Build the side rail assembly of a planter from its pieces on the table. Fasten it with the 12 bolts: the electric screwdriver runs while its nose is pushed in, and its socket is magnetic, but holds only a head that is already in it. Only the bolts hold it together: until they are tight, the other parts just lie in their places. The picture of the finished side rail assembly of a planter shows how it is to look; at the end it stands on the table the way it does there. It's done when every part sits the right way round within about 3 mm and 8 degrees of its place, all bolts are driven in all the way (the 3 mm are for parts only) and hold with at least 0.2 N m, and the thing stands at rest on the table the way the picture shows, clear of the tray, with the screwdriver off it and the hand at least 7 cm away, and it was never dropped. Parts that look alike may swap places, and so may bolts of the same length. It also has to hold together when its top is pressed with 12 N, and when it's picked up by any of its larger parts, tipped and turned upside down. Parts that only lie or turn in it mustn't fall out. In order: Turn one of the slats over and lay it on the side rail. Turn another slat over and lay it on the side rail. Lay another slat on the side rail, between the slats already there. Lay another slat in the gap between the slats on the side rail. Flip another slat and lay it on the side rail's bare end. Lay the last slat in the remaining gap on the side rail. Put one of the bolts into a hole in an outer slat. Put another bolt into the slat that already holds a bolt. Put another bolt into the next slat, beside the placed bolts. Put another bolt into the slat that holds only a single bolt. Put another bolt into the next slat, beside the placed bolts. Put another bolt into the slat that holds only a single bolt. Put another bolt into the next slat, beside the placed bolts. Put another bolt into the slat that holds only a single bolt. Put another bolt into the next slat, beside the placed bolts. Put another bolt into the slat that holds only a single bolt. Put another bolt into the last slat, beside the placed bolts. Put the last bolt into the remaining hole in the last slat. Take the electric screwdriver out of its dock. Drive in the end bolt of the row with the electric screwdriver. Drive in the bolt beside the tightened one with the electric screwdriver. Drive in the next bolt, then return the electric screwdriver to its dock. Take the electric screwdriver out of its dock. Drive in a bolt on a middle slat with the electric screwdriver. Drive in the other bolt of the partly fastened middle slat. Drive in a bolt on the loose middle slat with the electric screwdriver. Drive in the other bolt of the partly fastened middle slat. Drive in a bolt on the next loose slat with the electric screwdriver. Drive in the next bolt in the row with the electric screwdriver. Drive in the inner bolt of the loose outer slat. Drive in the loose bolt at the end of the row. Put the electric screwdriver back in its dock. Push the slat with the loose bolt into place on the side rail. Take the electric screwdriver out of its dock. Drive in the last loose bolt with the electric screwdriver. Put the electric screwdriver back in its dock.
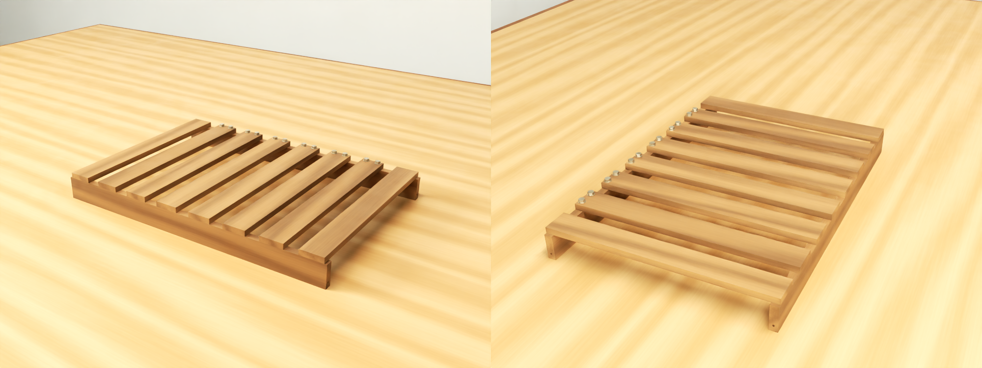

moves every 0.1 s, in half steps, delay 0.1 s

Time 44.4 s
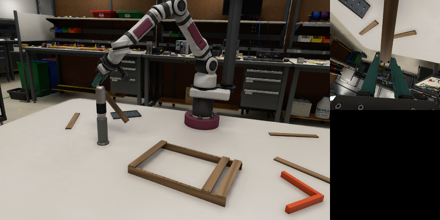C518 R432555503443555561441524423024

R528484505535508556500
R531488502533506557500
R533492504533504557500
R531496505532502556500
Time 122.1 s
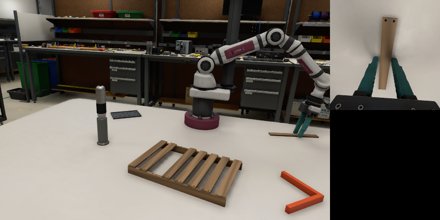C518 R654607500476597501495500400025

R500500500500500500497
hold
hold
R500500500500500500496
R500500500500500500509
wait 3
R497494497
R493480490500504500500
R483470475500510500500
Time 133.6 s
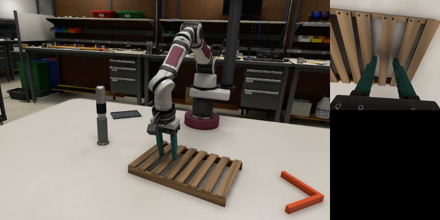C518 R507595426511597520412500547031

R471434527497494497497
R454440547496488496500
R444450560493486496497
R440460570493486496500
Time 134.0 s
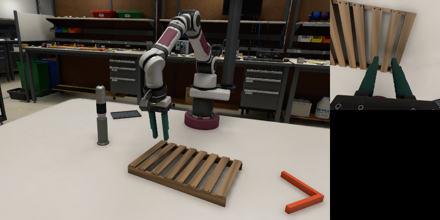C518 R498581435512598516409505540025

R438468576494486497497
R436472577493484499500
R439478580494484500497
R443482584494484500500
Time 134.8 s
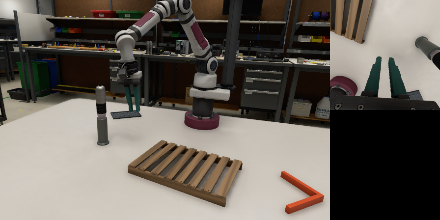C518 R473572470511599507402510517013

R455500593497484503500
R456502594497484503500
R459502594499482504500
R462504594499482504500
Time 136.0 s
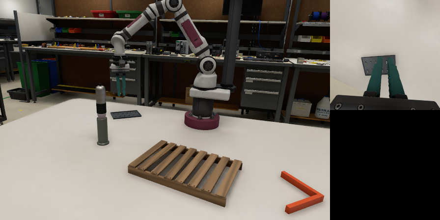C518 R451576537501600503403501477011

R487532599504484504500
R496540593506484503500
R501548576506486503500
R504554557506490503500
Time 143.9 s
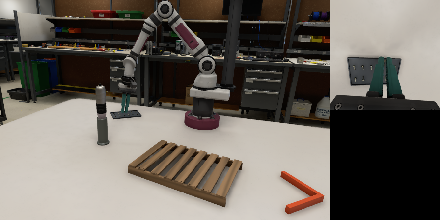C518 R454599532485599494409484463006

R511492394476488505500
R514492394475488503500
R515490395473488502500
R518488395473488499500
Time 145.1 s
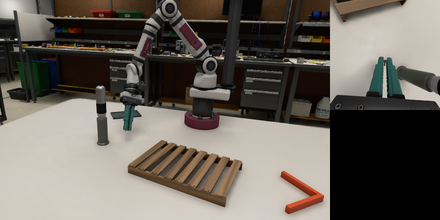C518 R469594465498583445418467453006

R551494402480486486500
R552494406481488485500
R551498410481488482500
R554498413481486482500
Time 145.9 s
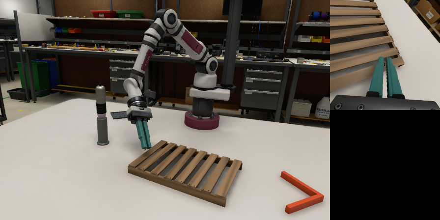C518 R495593422532564430421477443006

R568500421488484478500
R571498424490484476500
R572496425490484476500
R575496428493482476500
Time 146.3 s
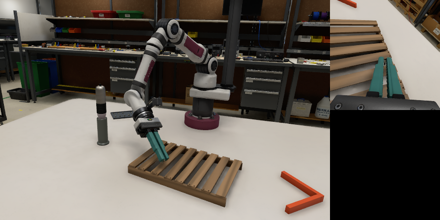C518 R508593407549553431425485436006

R578498431495482476500
R575500437495484476500
R567504445497486477500
R557506455498488482500
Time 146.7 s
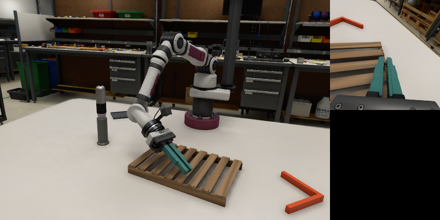C518 R525593392566542437433496426006

R545508465498490484500
R532510475498494490500
R520514488499498496500
R508512494500500497500
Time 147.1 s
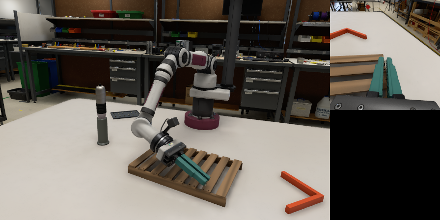C518 R534595386574535442438501422006

hold
R500502500
hold
hold
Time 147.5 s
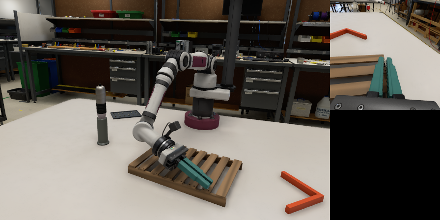C518 R534596385574534442438502422006

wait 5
R501502499
hold
R501504499
R500508500
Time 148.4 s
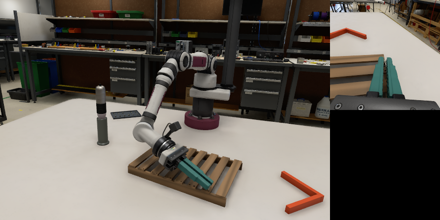C518 R535597385574534442438502422006

hold
hold
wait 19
R500502500
R500504500
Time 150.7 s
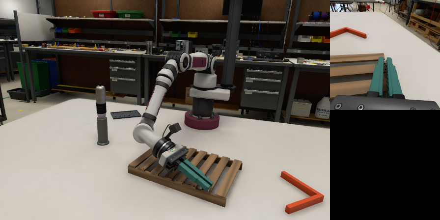C518 R535597385574534442438502422006

R500504500500500500506
hold
hold
hold
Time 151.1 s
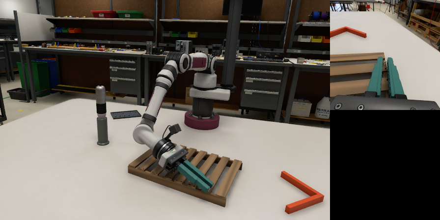C518 R535598385574534442438502422012

R497496500
R494484503499500501500
R487476513496500507500
R476480533492500514500
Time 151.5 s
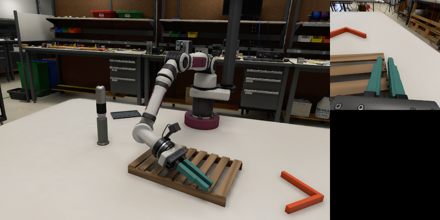C518 R534596386573535442438501422012

R464488551488498524500
R452492567484498534500
R445494580482496541500
R443496587484494543500
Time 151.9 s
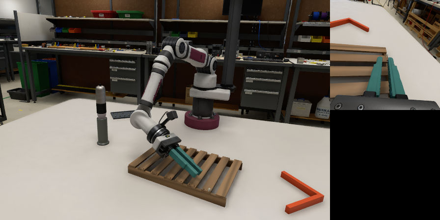C518 R525593398565543437439479423012

R442498591485494544500
R441502590487492545500
R442504589489488548500
R443504584491486550500
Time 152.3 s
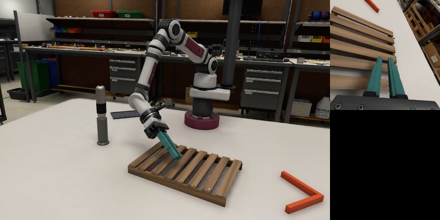C518 R511592418551555434455451425012

R443504584494484550500
R448506588497482550500
R452506590499482550500
R453504591501480548500
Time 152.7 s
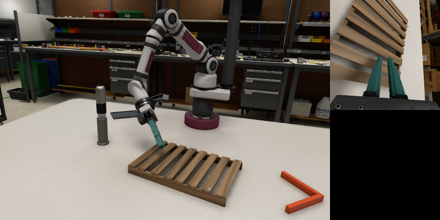C518 R500593437535567435485435425012

R453504594504476548500
R452506593506474548500
R450508591509472548500
R450508591512470545500
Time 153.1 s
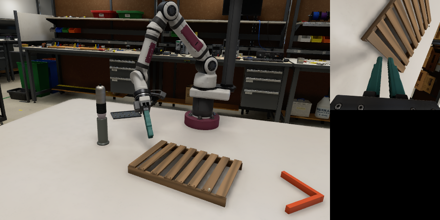C518 R489593457520578441521437425012

R450508591515468542500
R448508591515466539500
R448508591518462537500
R448506591519462535500
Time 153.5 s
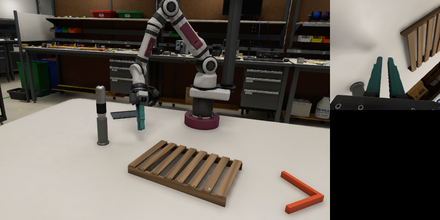C518 R478595477508587451557456431012

R450506591520462531500
R453508591520460528500
R453510591520458525500
R452508593522456521500
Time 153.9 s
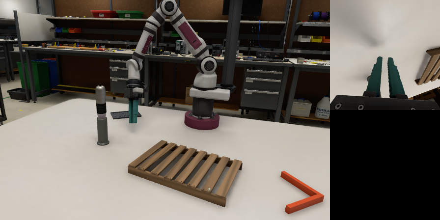C518 R468596497501593464583479448012

R451506594521456518500
R451508597519456515500
R452508598519456512500
R453510597516456510500
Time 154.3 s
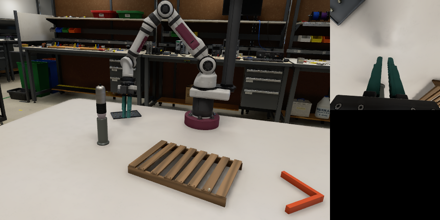C518 R457597518499597475597495477012

R456510597514456508500
R460512598514456505500
R465514594513458504500
R469514587509462503500
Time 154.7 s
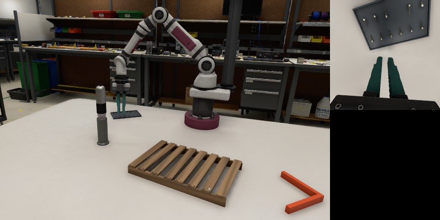C518 R448600541502599485599500514012

R476512577507466501500
R480512561506472500500
R485514544504480501500
R489514526503488503500
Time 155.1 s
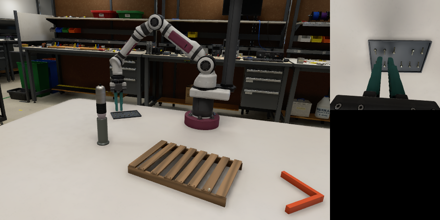C518 R444602554505599488595500533012

R493512513
hold
hold
R500500500
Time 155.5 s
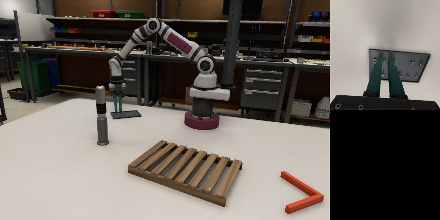C518 R443604556504599489593500536012

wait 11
R500504500
R500510500
R500512500
R501510499
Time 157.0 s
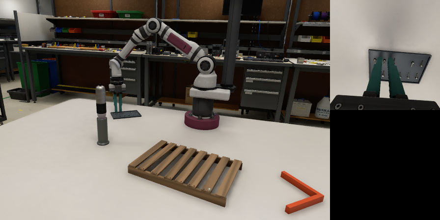C518 R443606556504599489593500536012

R501506499
R500504500
hold
R500502500500500500497
R500502500500500500497
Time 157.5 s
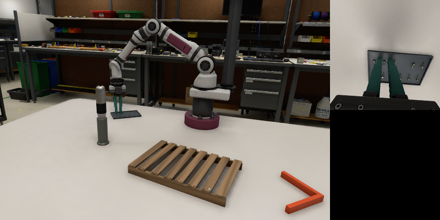C518 R443607556504599489593500536012

R500502500500498500497
R500502500500498500497
R499502499500500500500
hold
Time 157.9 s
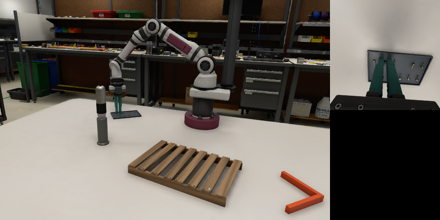C518 R443607556504599489593500537006

hold
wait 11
R500498497500502500500
R498486490499506501500
R500476475497512503500
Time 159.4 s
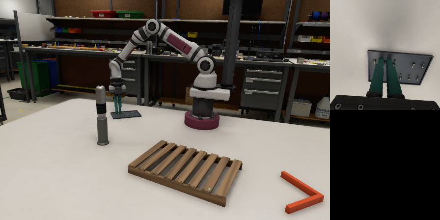C518 R443606555504599489594500535006

R503474450494524503500
R506478428492534503500
R504482409489540503500
R506484399484544502500
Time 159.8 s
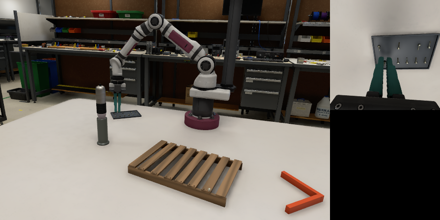C518 R443601543498599485599504515006

R507484395482544499500
R510484395480544497500
R517486394479544493500
R521486395476542490500
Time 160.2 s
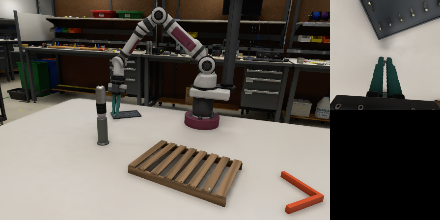C518 R446597517492596473597502477006

R522488396476540488500
R524492395477538486500
R528494393476538482500
R532494398474536481500
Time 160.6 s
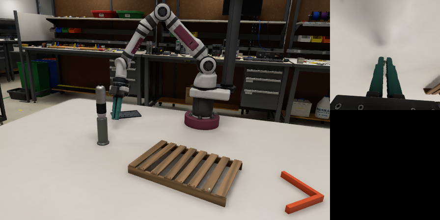C518 R451596497491592462588489453006

R534492399474536478500
R537492402476534474500
R540494407477532472500
R541494409477532469500
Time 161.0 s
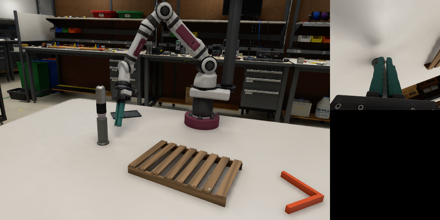C518 R460594473495585448565463434006

R542494407478530468500
R545494405480528464500
R548492407481526462500
R552492409481526459500
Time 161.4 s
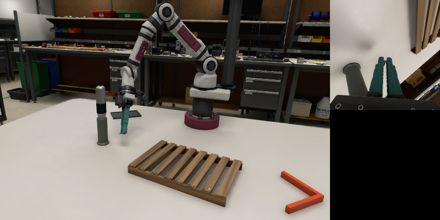C518 R468593455503578438540443429006

R557494407484524456500
R559496407487522454500
R561496411489522453500
R564496414491520452500
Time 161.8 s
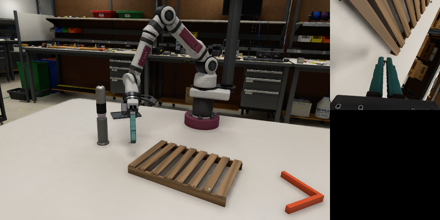C518 R481593435514569430505428430006

R569494417492518451500
R575496420495516448500
R577498421499516446500
R577500424501514445500
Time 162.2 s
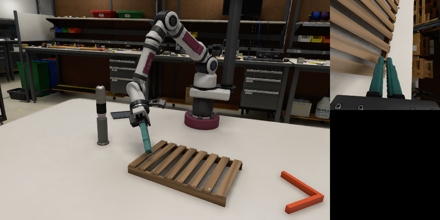C518 R496592417529559425469431434006

R575500425503512445500
R574502427508510443500
R575500431510508443500
R577500435512506445500
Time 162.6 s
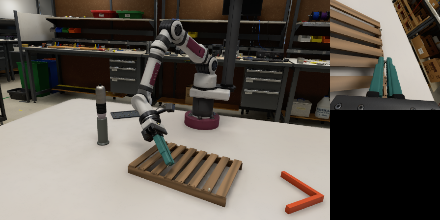C518 R513593401545548425439455435006

R573504442513504449500
R563508452512504456500
R552510464511502463500
R538510475509500473500
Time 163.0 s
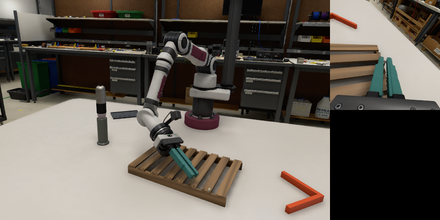C518 R528594389558538428426487434006

R521512484505500486500
R510512493501502493500
hold
hold
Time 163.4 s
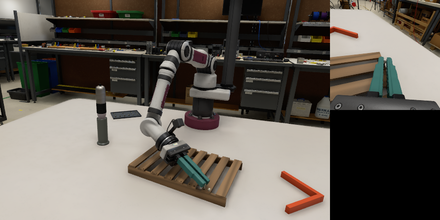C518 R532596386561534429425497434006

hold
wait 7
R497500500
hold
hold
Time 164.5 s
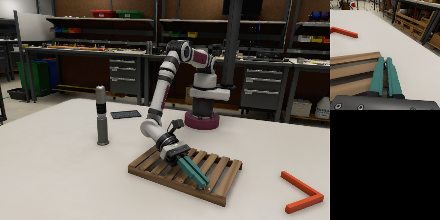C518 R532596386561534429425497434006

R500502500
R500504500
R500504500
hold
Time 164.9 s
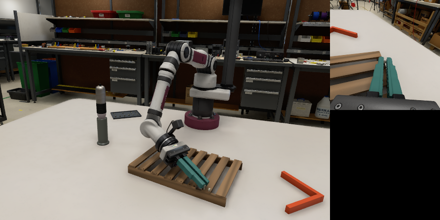C518 R532597386561534429425497434006

hold
hold
hold
hold
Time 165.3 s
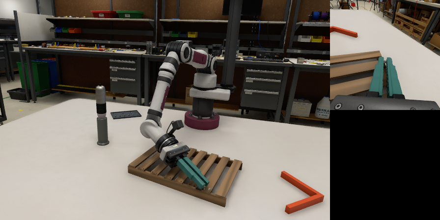C518 R532597386561534429425497434006

hold
hold
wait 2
R500502500
R499506501500500500506
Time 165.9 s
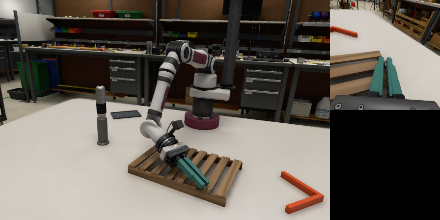C518 R532597386561534429425497434006

hold
hold
hold
hold
